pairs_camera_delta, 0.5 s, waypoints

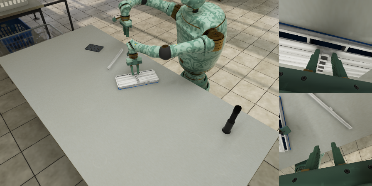R -104 -461 1534, 1 72 70, -52 -59 61, 30. L -31 -151 1479, 10 90 42, 96 -19 19, 31. Base. Camera 965, -1 -72 -70

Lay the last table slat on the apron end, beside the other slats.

R: position x=+0 y=+0 z=+0 rotation rx=+0.0 ry=-0.3 rz=+0.4 | L: position x=+0 y=-9 z=-9 rotation rx=+0.0 ry=+0.0 rz=+0.1 grip=-1 | base forward=+0 left=+0 turn_left=+0.0
